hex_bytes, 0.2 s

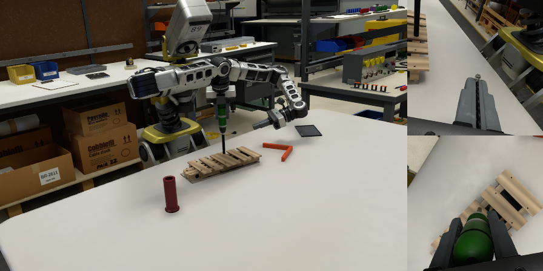R 45 437 1427, 1 97 26, 100 0 -5, 31. L 194 543 1580, -95 28 -10, -13 -10 99, 2. Base. Camera 1398, -2 34 94, 100 7 0

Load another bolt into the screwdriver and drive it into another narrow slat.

800800800800800800CED85C7C38C172F8D38E8FEF800800800
